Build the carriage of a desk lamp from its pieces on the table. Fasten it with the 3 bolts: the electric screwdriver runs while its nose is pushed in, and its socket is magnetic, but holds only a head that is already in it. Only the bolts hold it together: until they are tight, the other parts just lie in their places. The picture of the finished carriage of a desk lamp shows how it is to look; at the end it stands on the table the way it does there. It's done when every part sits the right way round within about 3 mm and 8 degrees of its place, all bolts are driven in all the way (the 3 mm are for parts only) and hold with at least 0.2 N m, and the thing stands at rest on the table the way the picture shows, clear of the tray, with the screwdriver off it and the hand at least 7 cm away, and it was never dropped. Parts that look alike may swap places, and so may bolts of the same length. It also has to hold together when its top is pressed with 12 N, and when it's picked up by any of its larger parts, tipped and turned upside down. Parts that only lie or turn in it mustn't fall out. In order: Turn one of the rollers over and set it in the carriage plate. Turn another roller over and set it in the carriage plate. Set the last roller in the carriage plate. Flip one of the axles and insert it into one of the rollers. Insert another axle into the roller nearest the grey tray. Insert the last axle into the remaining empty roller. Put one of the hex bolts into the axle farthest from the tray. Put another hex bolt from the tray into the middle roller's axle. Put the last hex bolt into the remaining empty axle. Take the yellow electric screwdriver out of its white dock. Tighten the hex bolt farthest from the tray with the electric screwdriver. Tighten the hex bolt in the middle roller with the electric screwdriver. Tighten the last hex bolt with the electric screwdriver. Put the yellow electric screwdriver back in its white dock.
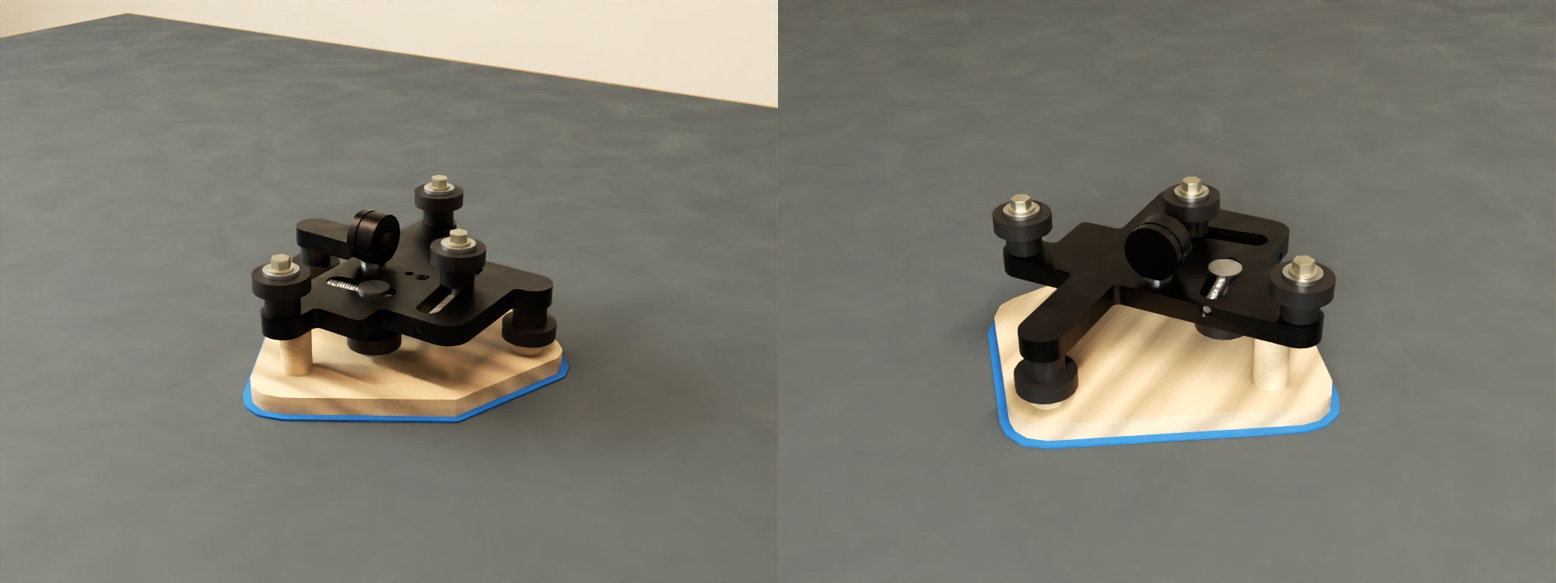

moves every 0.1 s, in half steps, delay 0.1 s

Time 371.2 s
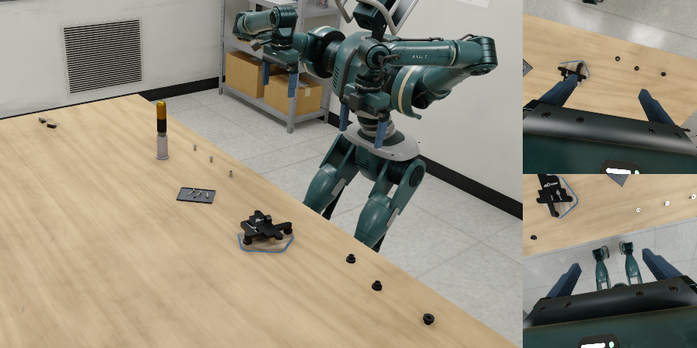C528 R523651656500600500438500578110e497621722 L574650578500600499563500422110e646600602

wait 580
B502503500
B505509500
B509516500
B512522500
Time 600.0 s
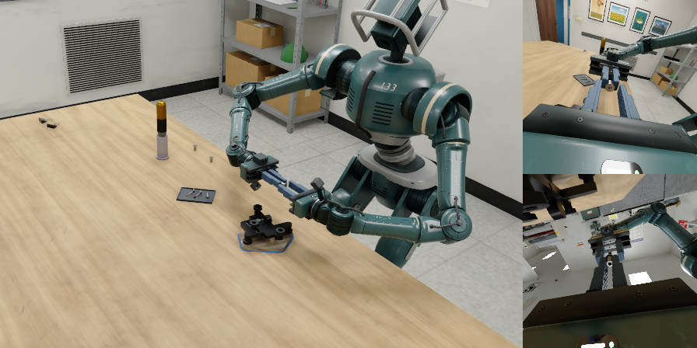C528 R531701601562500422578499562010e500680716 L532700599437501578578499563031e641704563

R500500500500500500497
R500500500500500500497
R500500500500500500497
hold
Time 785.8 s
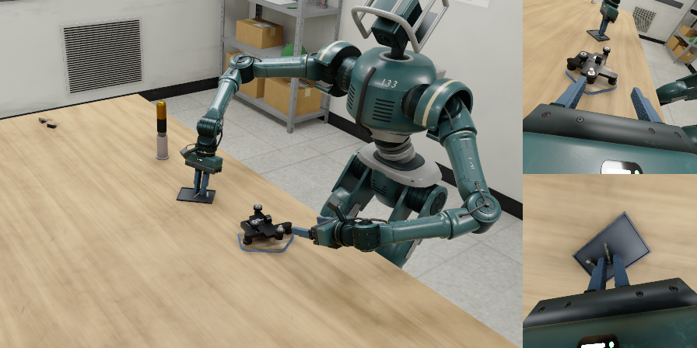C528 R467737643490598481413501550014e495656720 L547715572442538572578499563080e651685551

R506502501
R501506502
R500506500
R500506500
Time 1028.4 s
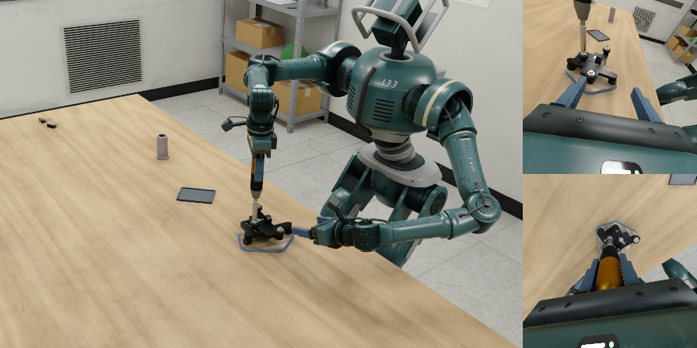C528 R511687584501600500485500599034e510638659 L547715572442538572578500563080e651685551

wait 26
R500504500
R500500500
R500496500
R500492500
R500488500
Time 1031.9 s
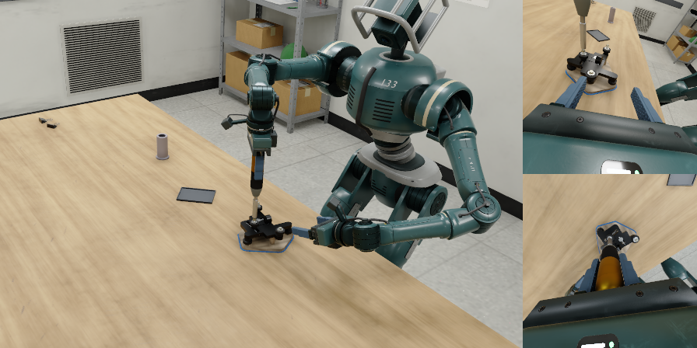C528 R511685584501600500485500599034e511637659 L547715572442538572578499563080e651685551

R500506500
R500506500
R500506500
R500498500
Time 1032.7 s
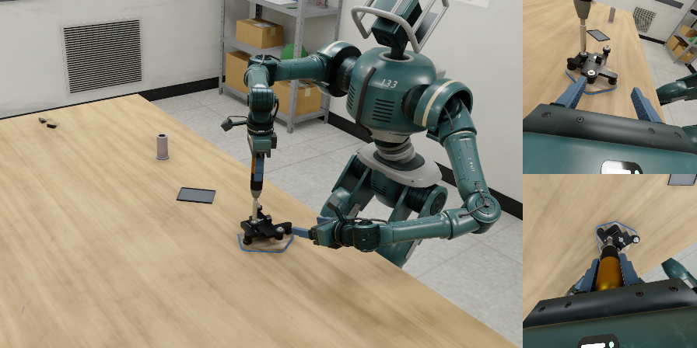C528 R511686584501600500485500599034e511637659 L547715572442538572578499563080e651685551

hold
hold
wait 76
R500500500
R500506500
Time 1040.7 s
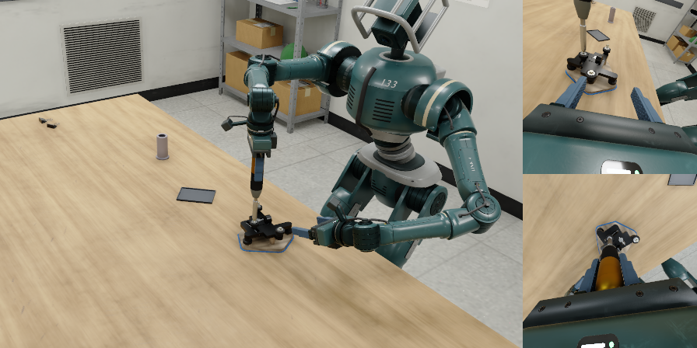C528 R511686584501600500485500599034e511637659 L547715572442538572578499563080e651685551

R500512500
R501514502
R501512502
R498512501
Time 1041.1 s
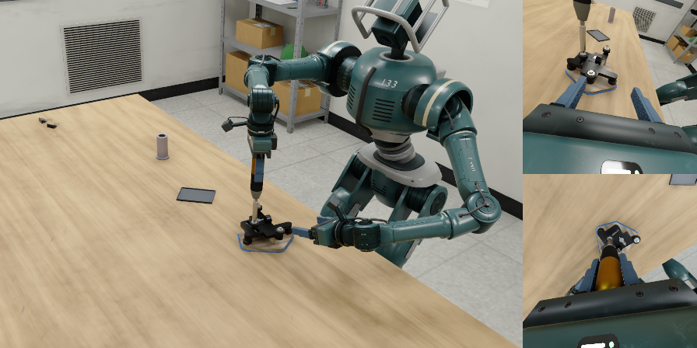C528 R511687584501600500485500599034e510638659 L547715572442538572578500563080e651685551

R498512501
R500508500
R501512502
hold
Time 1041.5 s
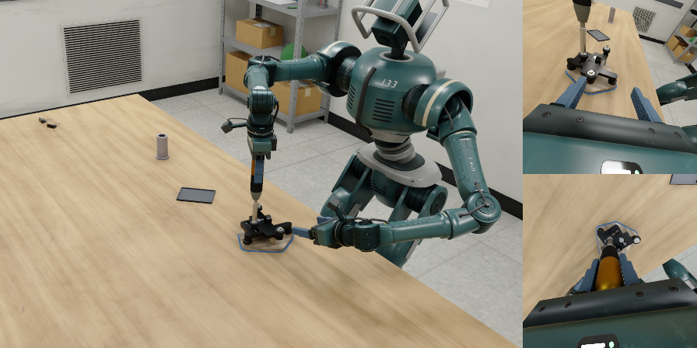C528 R511688584501600500485500599034e510638659 L547715572442538572578500563080e651685551

R498512501
R500512500
R500512500
R500512500
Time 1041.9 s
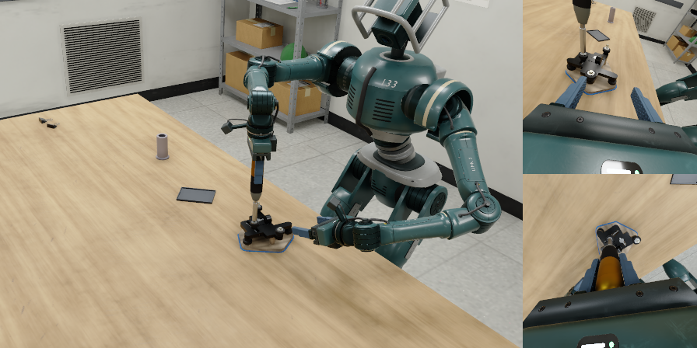C528 R511688584501600500485500599034e510639659 L547715572442538572578500563080e651685551

hold
R500514500
hold
hold
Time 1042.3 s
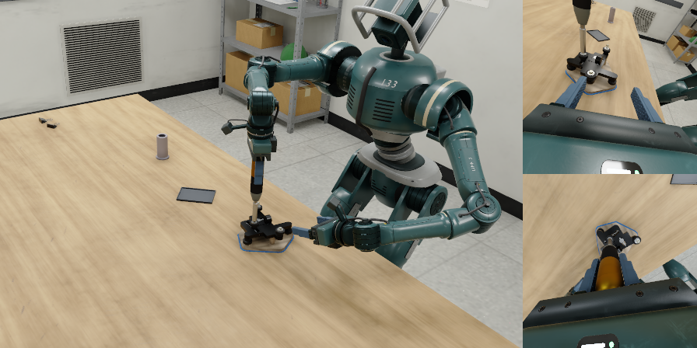C528 R511689584501600500485500599034e510639659 L547715572442538572578500563080e651685551

R498514501
hold
hold
R500514500
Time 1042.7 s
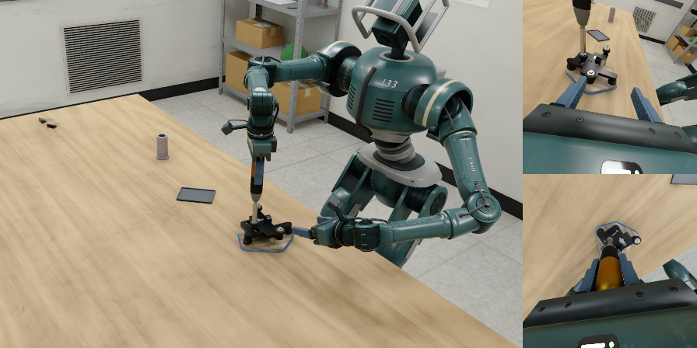C528 R511689584501600500485500599034e510639659 L547715572442538572578500563080e651685551

hold
hold
R500514500
hold
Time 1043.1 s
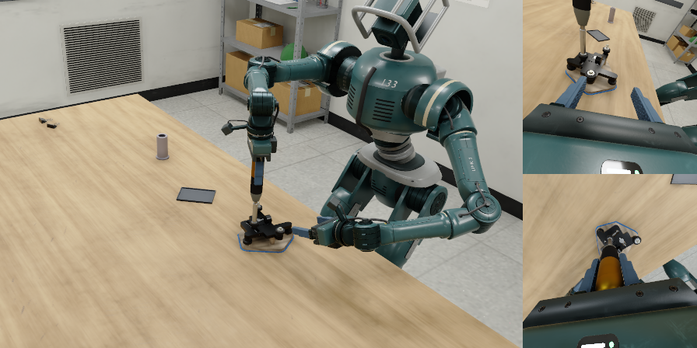C528 R511689584501600500485500599034e510639659 L547715572442538572578500563080e651685551

hold
R498514501
hold
hold
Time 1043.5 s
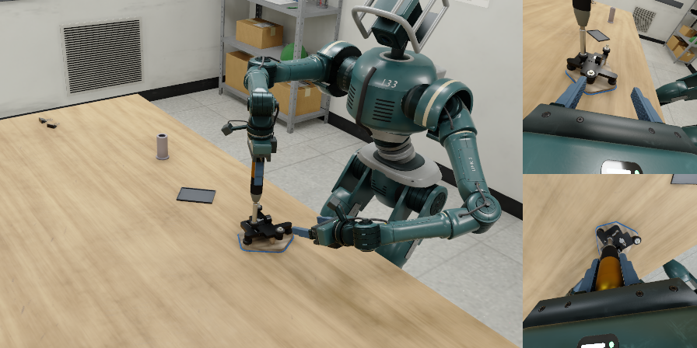C528 R511689584501600500485500599034e510639659 L547715572442538572578500563080e651685551

R501514502
hold
R500514500
hold
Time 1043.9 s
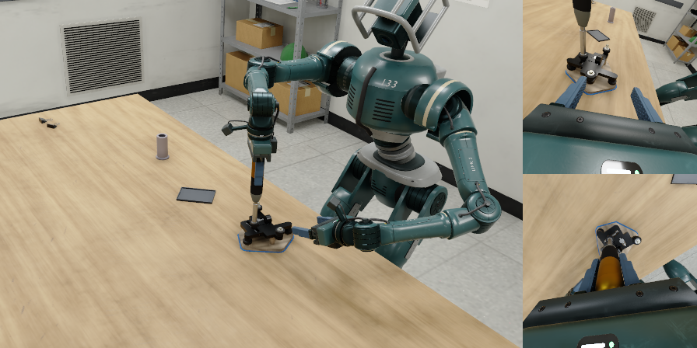C528 R511689584500600500485500599034e510639659 L547715572442538572578500563080e651685551

hold
R498514501
hold
hold
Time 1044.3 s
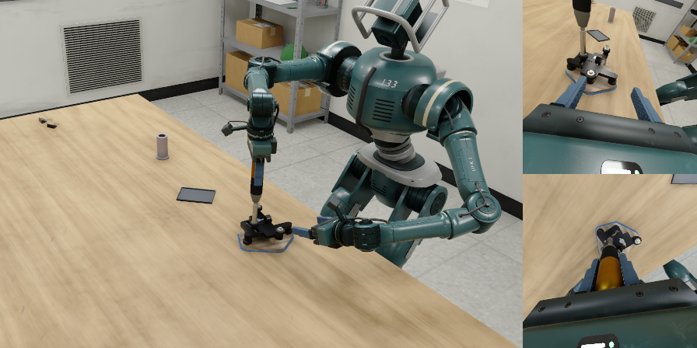C528 R511690584501600500485500599034e510639659 L547715572442538572578500563080e651685551

R500514500
hold
hold
R498514501
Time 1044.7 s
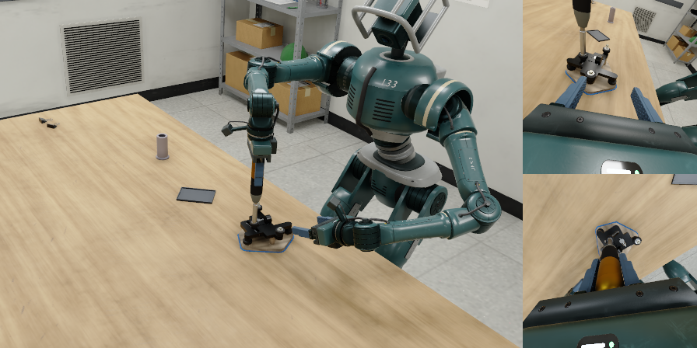C528 R511690584500600500484500599034e510639659 L547715572442538572578500563080e651685551

hold
hold
hold
hold
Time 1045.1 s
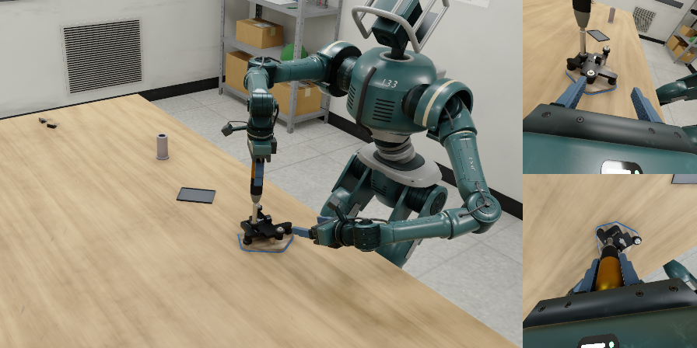C528 R511690584501600500484500599034e510639659 L547715572442538572578500563080e651685551

hold
hold
hold
hold
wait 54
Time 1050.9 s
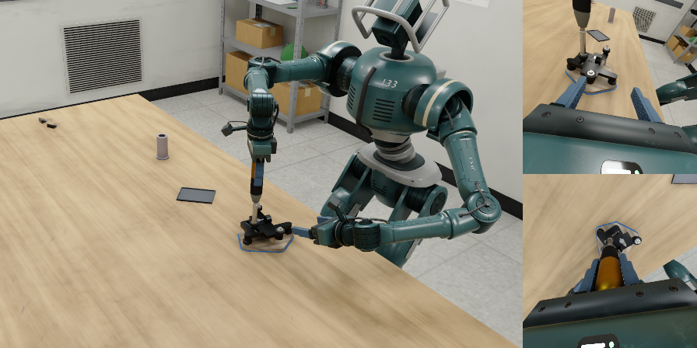C528 R511690584501600500485500599034e510639659 L547715572442538572578500563080e651685551

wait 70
R500510500
R500506500
R498500501
R499492503
R500484504
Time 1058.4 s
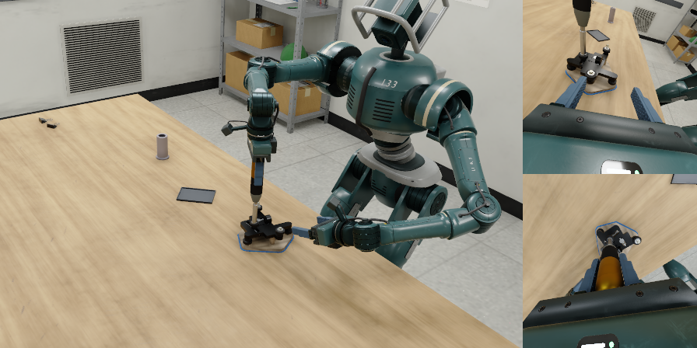C528 R511689584501600500485500599034e510639659 L547715572442538572578500563080e651685551

R501476516
R504466533
R507468552e470494542
R509472567
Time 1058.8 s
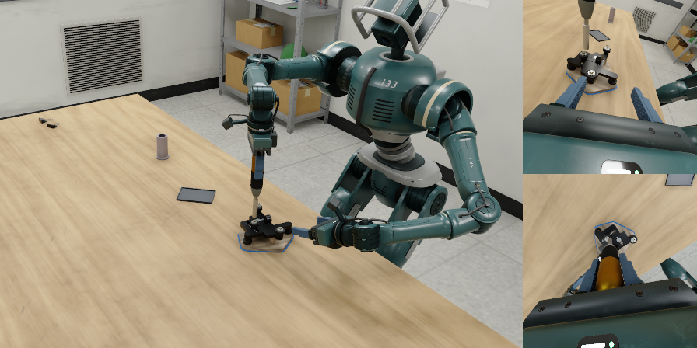C528 R511685588501600500485500599034e508637662 L547715572442538572578499563080e651685551

R508480573
R506488567
R505500549
R503508531
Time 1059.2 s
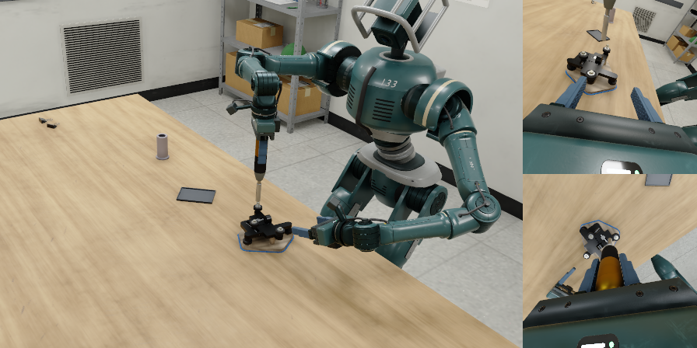C528 R513681602500600500485500599034e501637675 L547715572442538572578500563080e651685551

R502510515
R500506504
R500504500
hold
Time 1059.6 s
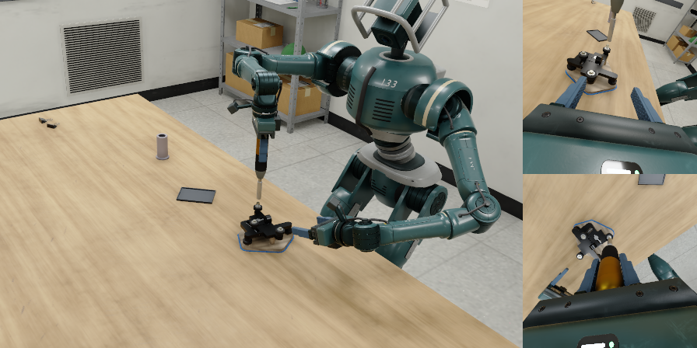C528 R513683606501600500485500599034e499638678 L547715572442538572578499563080e651685551

R500500500
R500500500501500502500
hold
R500498500
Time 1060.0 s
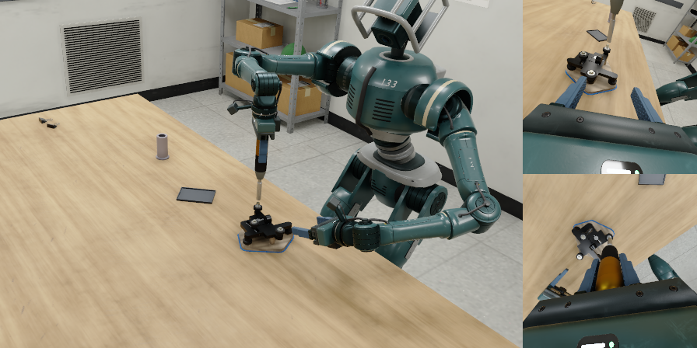C528 R513684606500600501485499599034e499638678 L547715572442538572578499563080e651685551

hold
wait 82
R501500497
R501502494
R502506496
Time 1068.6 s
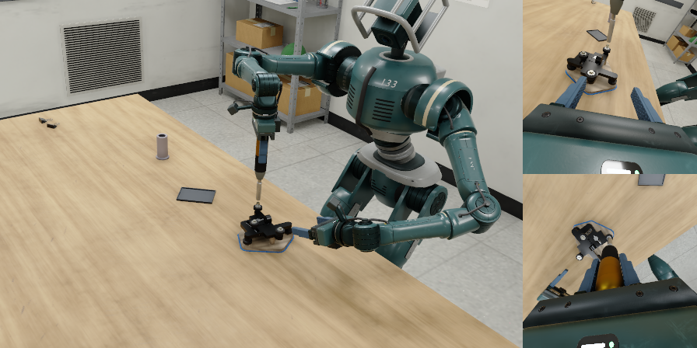C528 R513684606500600501485499599034e499638678 L547715572442538572578499563080e651685551

R502506499
R500506500
R498506501
R500506500
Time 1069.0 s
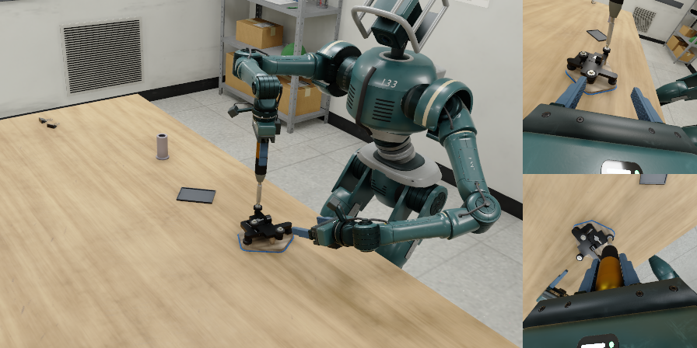C528 R514685605500600501485499599034e499639677 L547715572442538572578499563080e651685551

R500506500
R500498500
hold
hold
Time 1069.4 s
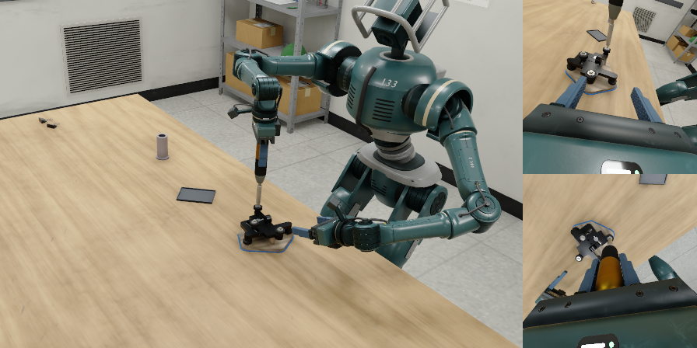C528 R514686605500600501485499599034e499639677 L547715572442538572578500563080e651685551

hold
hold
hold
hold
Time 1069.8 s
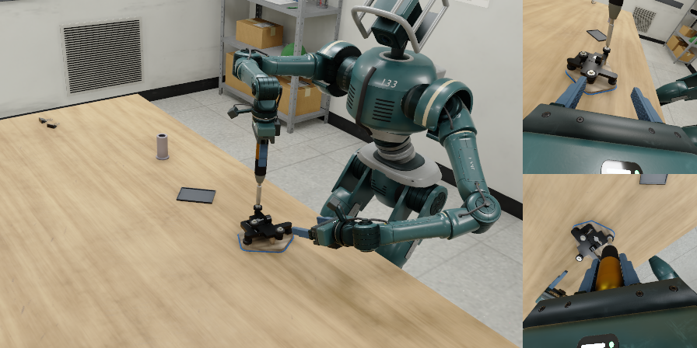C528 R513686605500600501485499599034e499639678 L547715572442538572578499563080e651685551

hold
hold
hold
hold
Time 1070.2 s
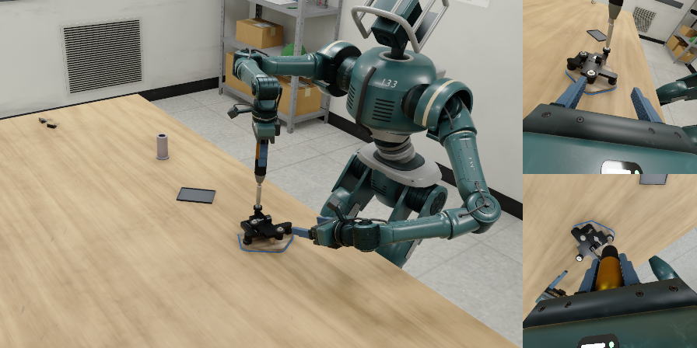C528 R513686605500600501485499599034e499639678 L547715572442538572578499563080e651685551

hold
hold
hold
hold
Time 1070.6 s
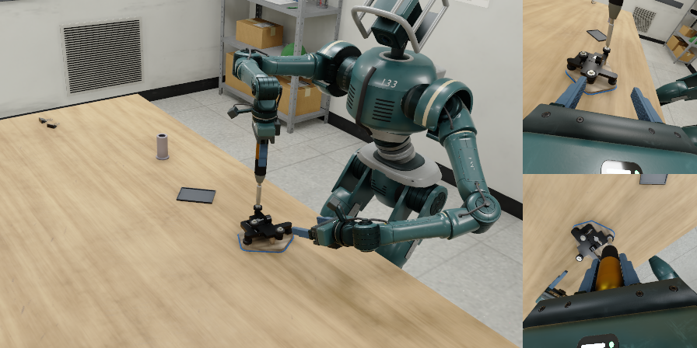C528 R513686605500600501485499599034e499639678 L547715572442538572578499563080e651685551

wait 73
R500500500
R500506500
R500508500
R500510500
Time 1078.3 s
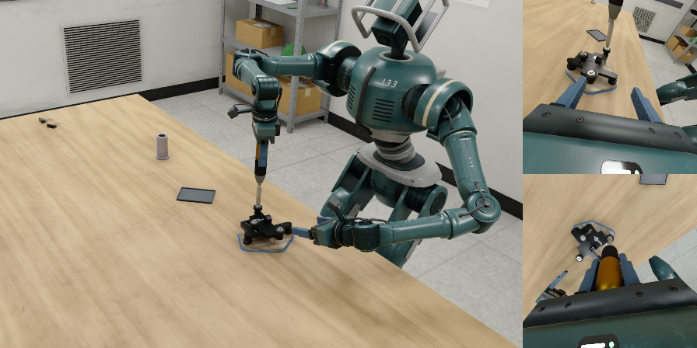C528 R513686605500600501485499599034e499639678 L547715572442538572578499563080e651685551

hold
R501504497
R500502496
R501504497
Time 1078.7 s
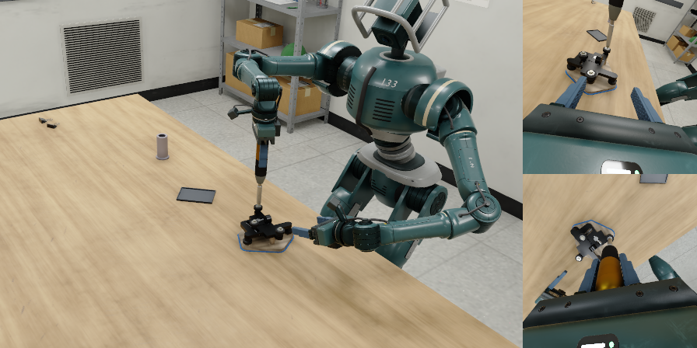C528 R514687605500600501485499599034e499640677 L547715572442538572578500563080e651685551

R503504501
R502506503
R498506504
hold
